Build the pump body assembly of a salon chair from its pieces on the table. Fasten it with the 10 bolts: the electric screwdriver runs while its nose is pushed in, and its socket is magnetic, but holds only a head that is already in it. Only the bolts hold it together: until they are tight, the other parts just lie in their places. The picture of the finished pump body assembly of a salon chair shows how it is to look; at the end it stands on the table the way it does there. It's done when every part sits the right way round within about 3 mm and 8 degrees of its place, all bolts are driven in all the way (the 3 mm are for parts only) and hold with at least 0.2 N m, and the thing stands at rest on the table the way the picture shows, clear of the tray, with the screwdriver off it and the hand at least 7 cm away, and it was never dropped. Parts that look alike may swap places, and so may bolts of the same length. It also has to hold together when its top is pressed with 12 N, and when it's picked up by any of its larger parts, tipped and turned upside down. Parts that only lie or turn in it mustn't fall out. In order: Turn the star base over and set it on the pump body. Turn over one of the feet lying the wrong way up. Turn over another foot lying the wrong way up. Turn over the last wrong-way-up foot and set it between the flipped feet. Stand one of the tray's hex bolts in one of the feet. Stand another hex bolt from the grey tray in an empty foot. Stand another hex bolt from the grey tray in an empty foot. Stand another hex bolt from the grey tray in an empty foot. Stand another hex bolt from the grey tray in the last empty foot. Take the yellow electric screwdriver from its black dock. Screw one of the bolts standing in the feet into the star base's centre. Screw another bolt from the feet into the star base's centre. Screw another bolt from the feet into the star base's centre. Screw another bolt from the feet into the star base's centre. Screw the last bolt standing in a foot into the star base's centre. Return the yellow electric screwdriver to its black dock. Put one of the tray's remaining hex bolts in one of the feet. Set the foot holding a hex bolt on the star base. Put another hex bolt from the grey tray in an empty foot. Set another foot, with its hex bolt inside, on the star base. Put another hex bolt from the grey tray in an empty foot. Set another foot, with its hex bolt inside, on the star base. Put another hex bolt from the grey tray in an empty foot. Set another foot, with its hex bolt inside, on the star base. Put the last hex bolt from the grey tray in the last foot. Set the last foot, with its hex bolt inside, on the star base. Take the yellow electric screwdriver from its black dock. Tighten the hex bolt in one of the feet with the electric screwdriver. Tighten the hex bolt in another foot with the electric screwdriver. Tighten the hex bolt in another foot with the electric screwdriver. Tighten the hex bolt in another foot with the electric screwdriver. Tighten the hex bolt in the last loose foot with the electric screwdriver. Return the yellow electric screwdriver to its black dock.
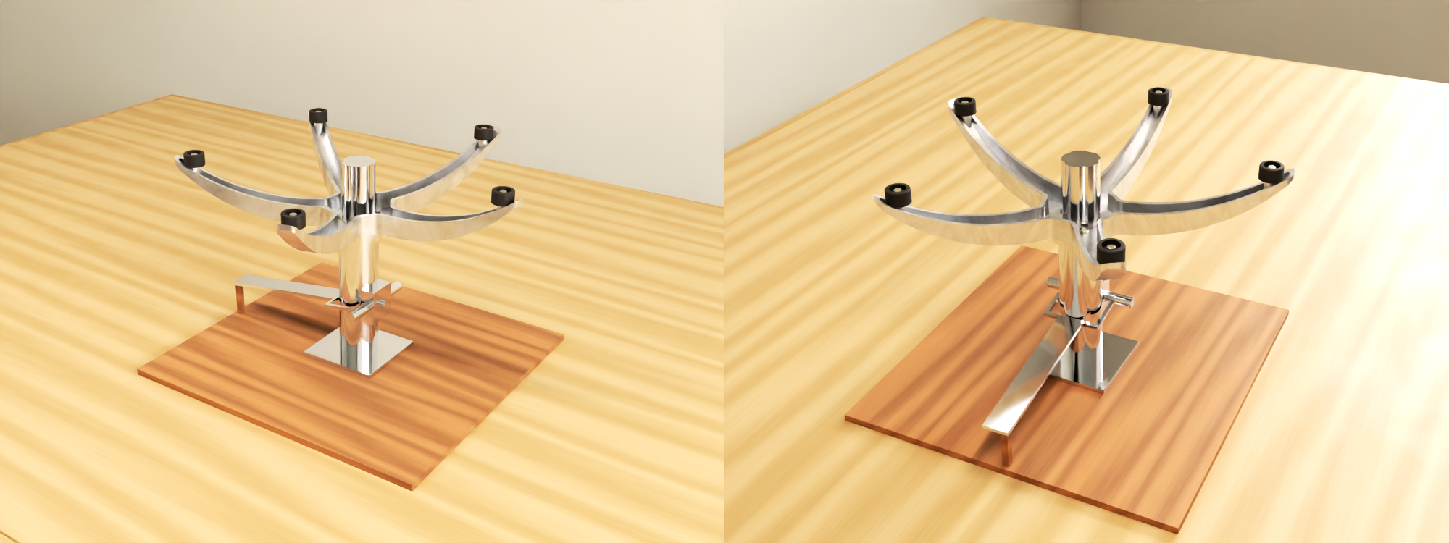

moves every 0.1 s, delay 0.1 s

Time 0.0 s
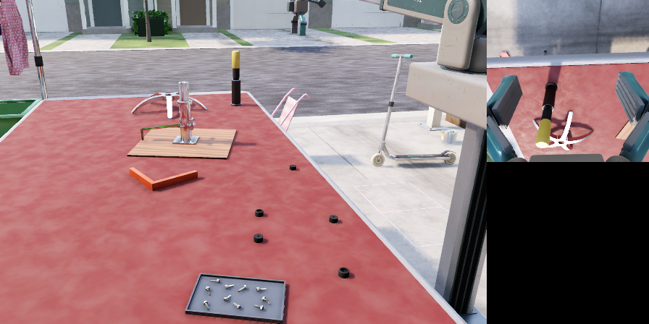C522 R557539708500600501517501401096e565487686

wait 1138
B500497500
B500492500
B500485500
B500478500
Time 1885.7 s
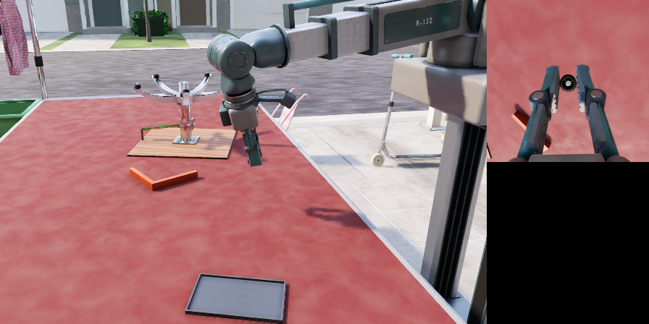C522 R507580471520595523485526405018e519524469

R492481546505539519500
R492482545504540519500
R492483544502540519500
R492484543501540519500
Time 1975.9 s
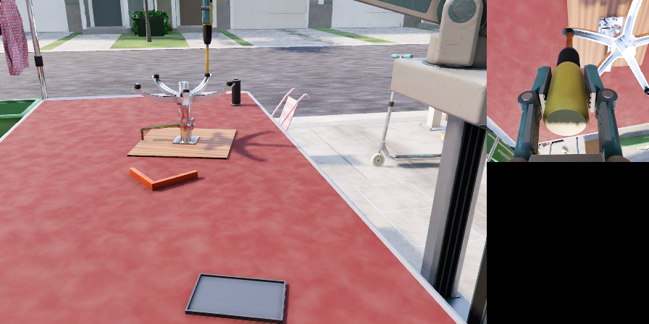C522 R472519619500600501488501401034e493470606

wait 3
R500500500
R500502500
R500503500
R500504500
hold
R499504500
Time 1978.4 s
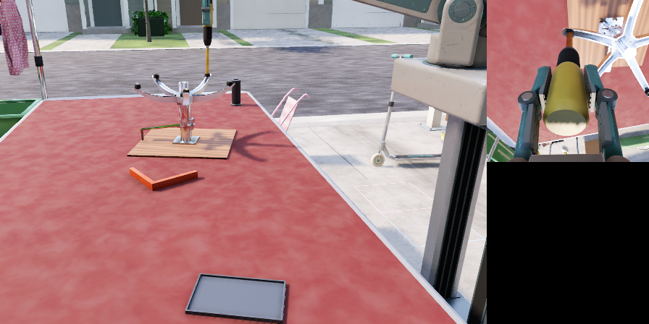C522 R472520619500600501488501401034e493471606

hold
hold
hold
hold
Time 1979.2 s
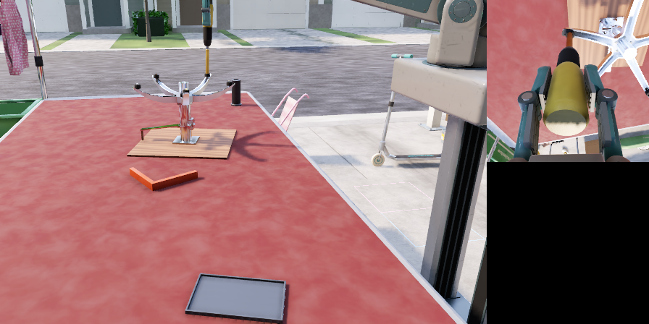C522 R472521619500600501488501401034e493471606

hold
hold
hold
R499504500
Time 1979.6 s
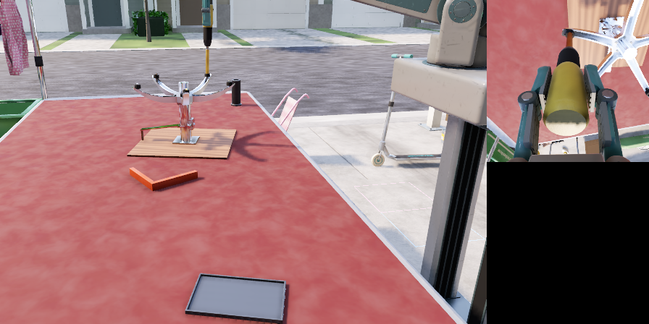C522 R472521619500600501488501401034e493471606

hold
hold
hold
hold
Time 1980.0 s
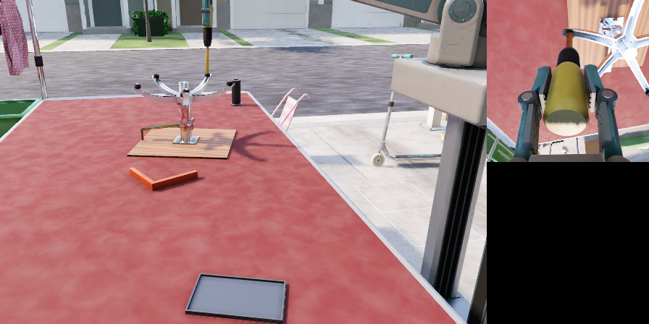C522 R472521619500600501488501401034e493472606

hold
hold
R500504500
hold
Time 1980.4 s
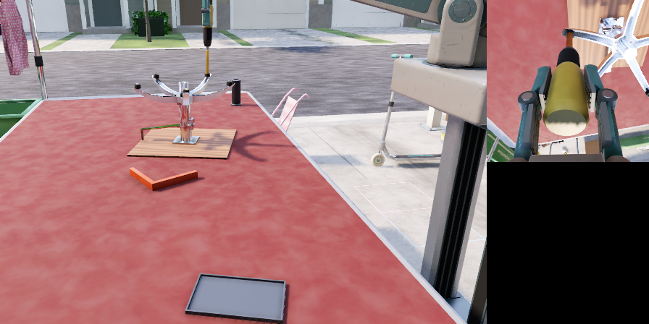C522 R472521619500600501488501401034e493472606

hold
hold
hold
hold
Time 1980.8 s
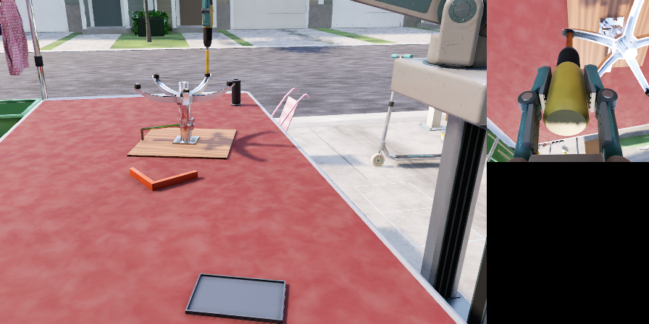C522 R472521619500600501488501401034e493472606

hold
hold
hold
hold
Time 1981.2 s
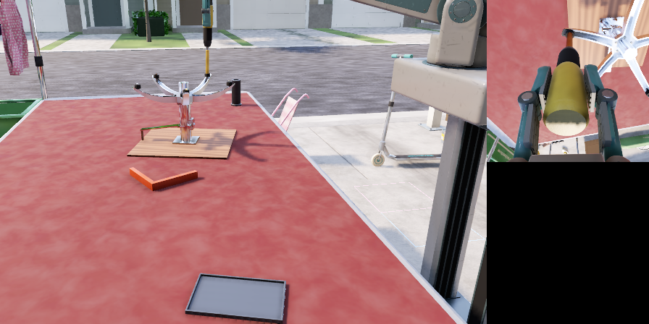C522 R472521619500600501488501401034e493472606

hold
hold
hold
hold
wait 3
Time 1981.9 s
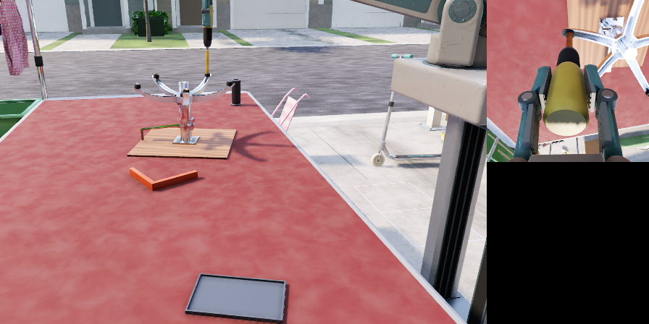C522 R472521619500600501488501401034e493472606

hold
hold
hold
hold
hold
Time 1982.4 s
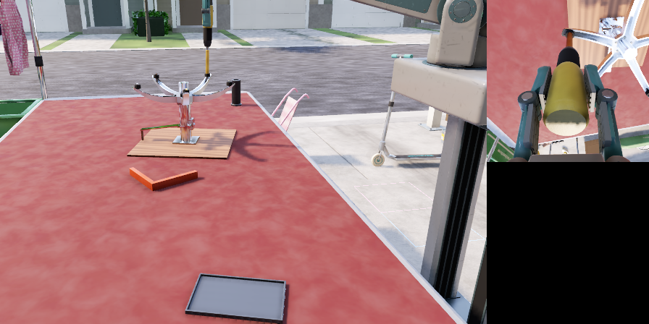C522 R472521619500600501488501401034e493472606

hold
hold
hold
hold
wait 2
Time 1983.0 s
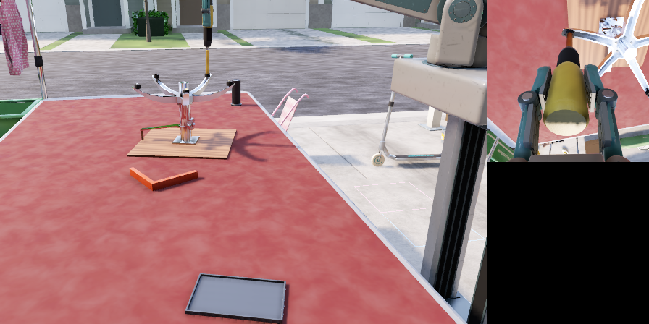C522 R472521619500600501488501401034e493472606

hold
hold
hold
hold
hold
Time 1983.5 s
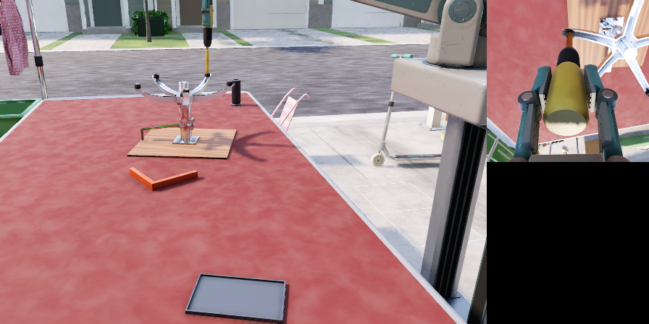C522 R472521619500600501488501401034e493472606

hold
hold
hold
hold
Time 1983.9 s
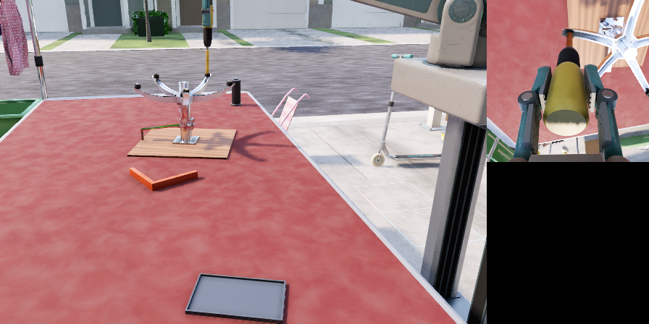C522 R472521619500600501488501401034e493472606

hold
hold
hold
hold
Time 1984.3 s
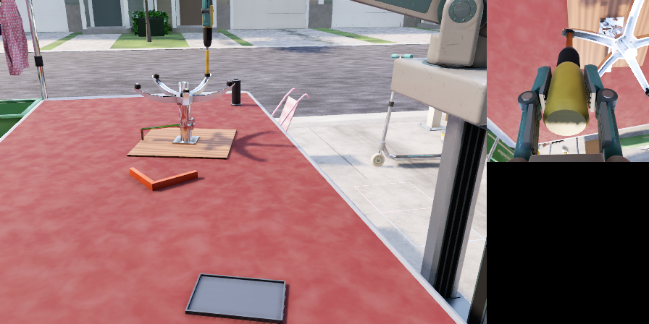C522 R472521619500600501488501401034e493472606

hold
hold
hold
hold
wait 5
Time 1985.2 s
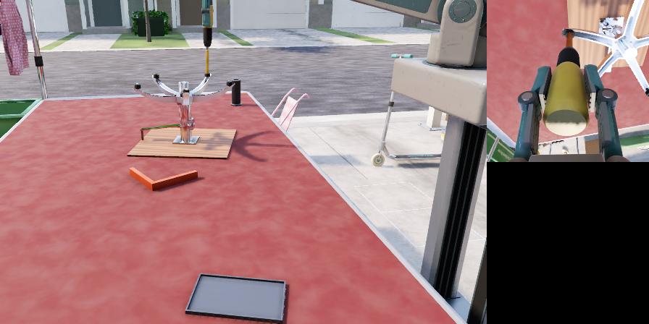C522 R472521619500600501488501401034e493472606

hold
hold
hold
hold
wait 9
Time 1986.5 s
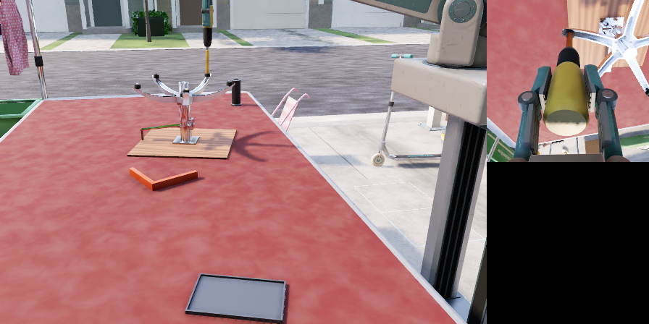C522 R472521619500600501488501401034e493472606

hold
hold
hold
hold
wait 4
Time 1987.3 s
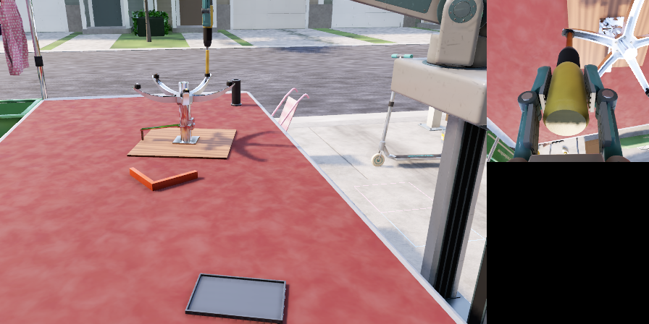C522 R472521619500600501488501401034e493472606

hold
hold
hold
hold
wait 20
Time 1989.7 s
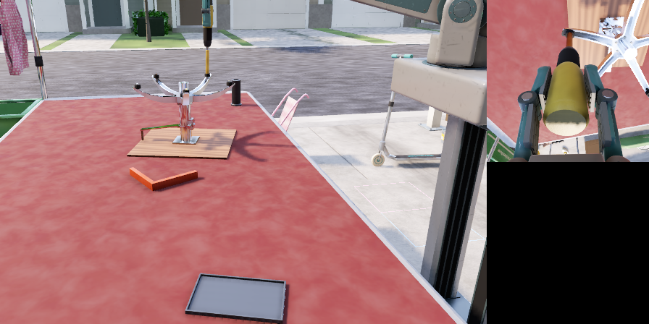C522 R472521619500600501488501401034e493472606

hold
hold
hold
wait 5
R499502500
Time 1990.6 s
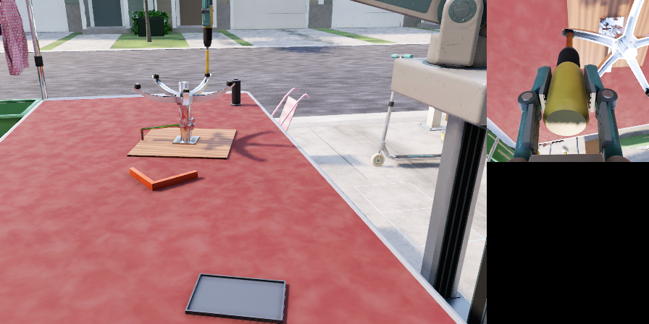C522 R472521619500600501488501401034e493472606

R500500501
R500498501
R500496501
R500492501
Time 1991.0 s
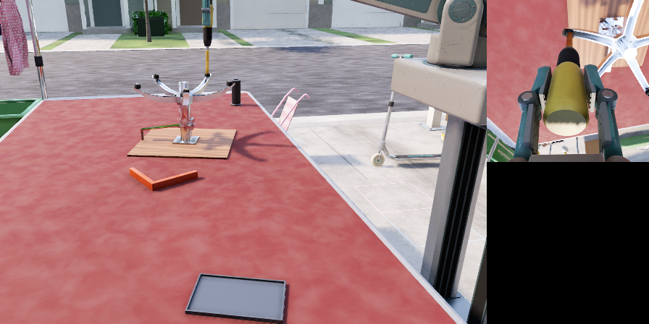C522 R472521619500600501488501401034e493471607

R499487500
R495481499
R488479497
R474482495500499500500
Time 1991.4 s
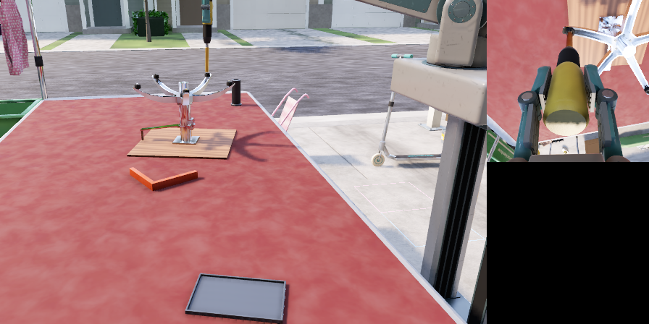C522 R472518619499600501488501401034e493468607

R459485493500497499500
R446488491500496499500
R437490490500495499500
R435493489500495500500
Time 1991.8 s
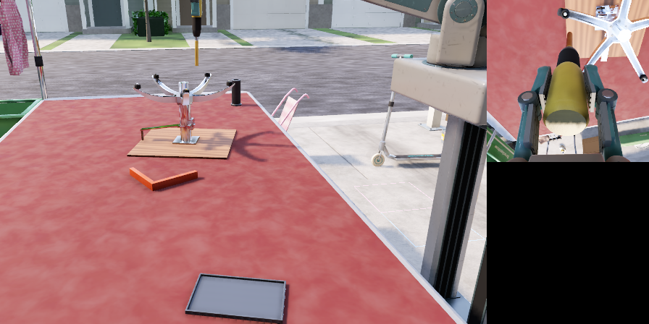C522 R462513617500600501490501400034e482464605

R437494488501495500500
R443496488501495500500
R450498490
R460501493500497500500
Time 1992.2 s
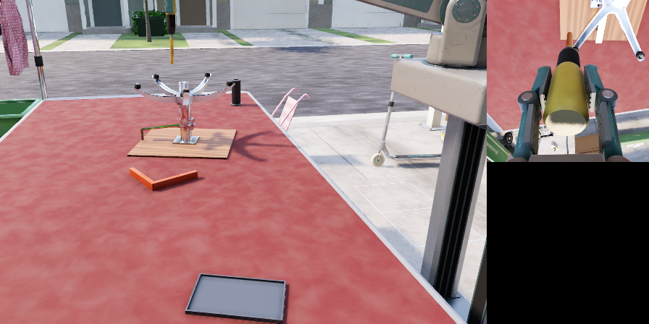C522 R439511613501600502496502400034e459461602

R471505495
R483505497
hold
R497501499
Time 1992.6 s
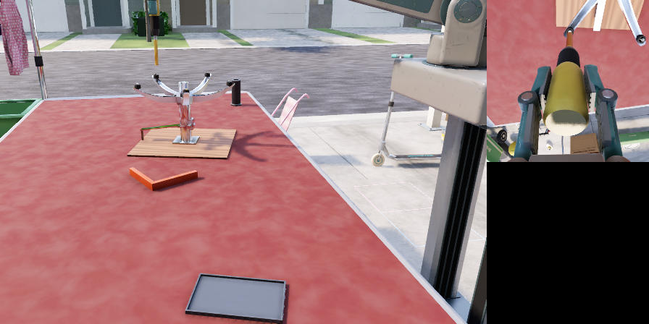C522 R430512611501600502498502400034e452463601

hold
hold
R500499500
hold
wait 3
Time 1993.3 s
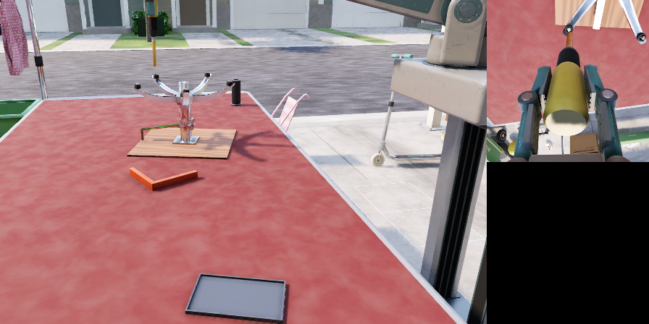C522 R430513611501600502498502400034e451463601

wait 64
R502500501
R503501501
R503506502
R502510501
R500512500
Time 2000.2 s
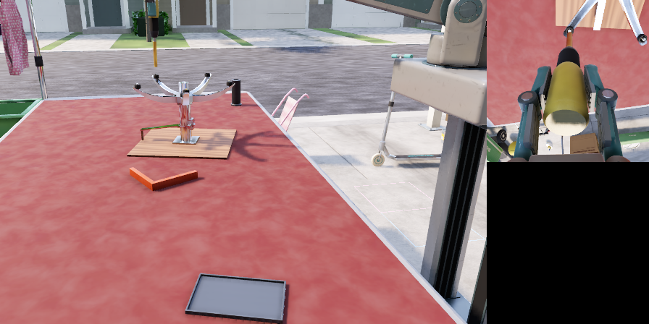C522 R430514612501600502498502400034e452464601

R500511500
R500508500
R501505500
hold
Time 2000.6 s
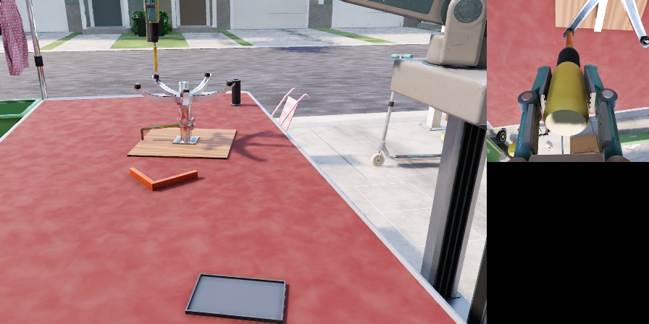C522 R430517612501600502498502400034e452467601

hold
R500499500
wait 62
R500500500
R500502500
R500503500
R500503500
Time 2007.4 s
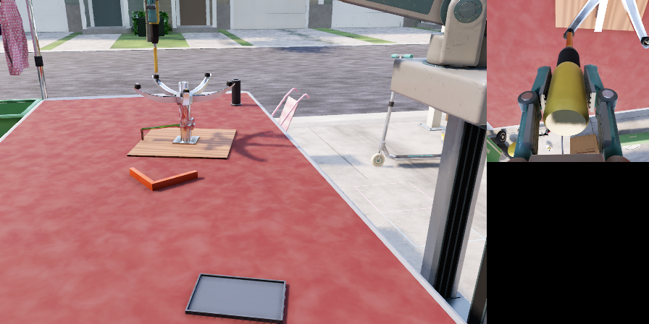C522 R430518612501600502498502400034e452468601

R500502500500494500500
R499501500500485499500
R498501501500477499500
R499500501500473500500
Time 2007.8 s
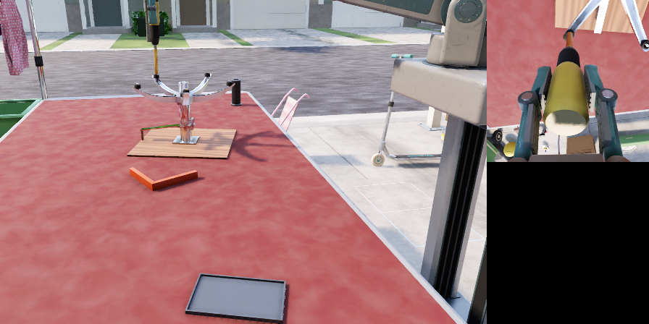C522 R430519612501600502507502400034e451469601

R497500500500471500500
R499500500500470501500
R497500501499470500500
R497500501499470500500
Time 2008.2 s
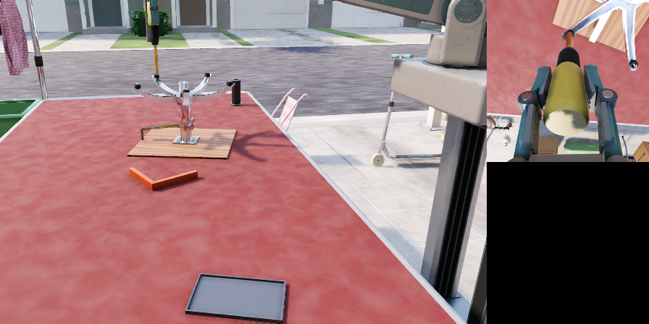C522 R430519612502600503538502407034e451469601

R497500501499471500500
R497500502499471500500
R498500500500470501500
R498500500500470501500
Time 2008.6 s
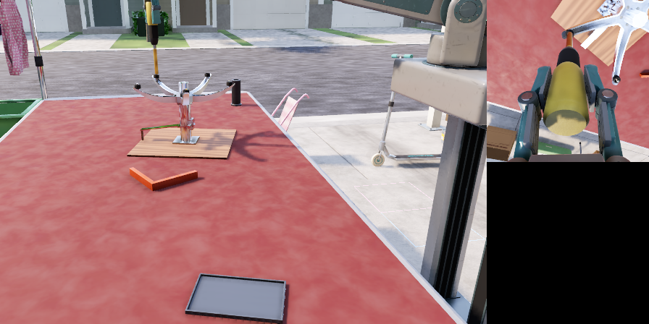C522 R429519613502600502562501422034e450469602

R499500500500470501500
R497500500500471500500
R497500500500476499500
R498499500
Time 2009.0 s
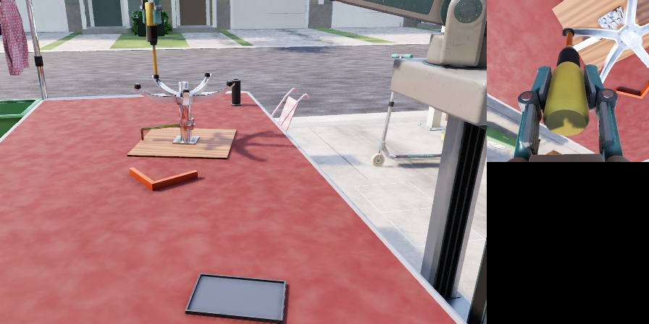C522 R429519613500600503584501446034e450469602

R500499500500493500500
hold
hold
hold
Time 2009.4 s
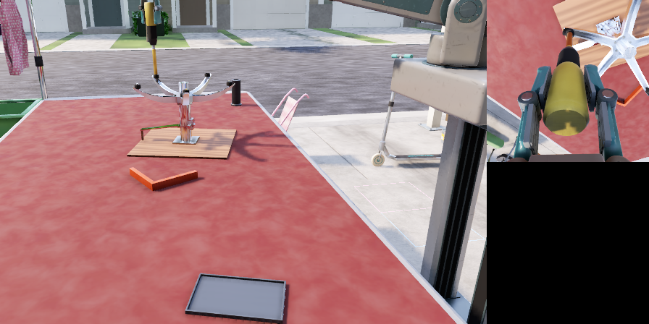C522 R428519613501600503591501458034e450469602

hold
hold
hold
hold
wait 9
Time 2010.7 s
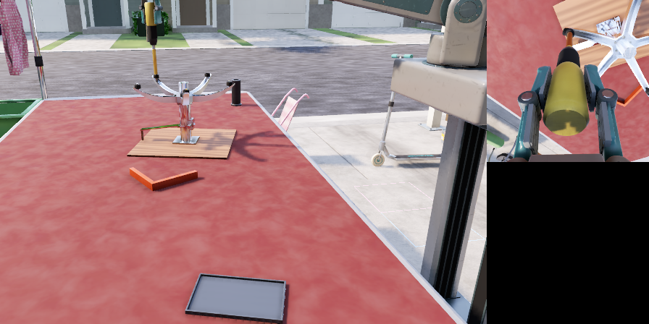C522 R428519613500600502591501458034e450469602

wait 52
R500500500
hold
R501501499
hold
hold
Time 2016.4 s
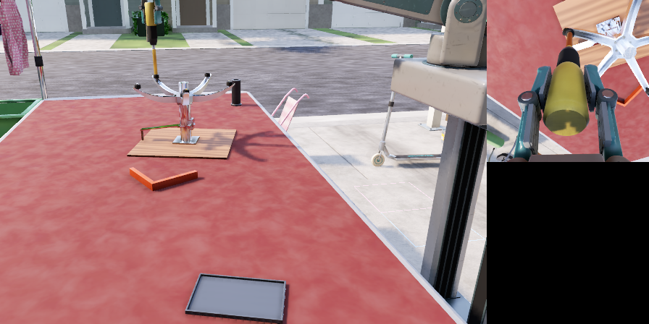C522 R429519613500600503591501458034e450469602

R500501500
hold
hold
hold
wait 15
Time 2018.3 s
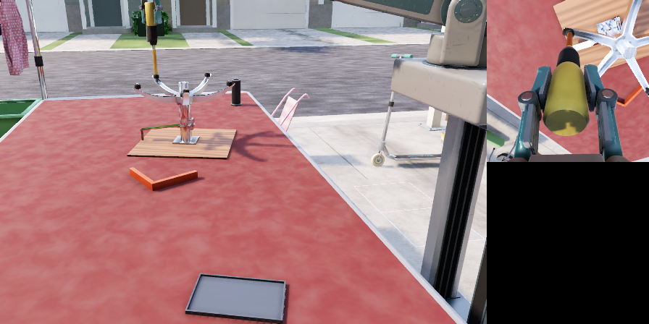C522 R429519613500600503591501458034e450469602

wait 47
R500500500
R500500499
R501500499
hold
hold
hold
hold
hold
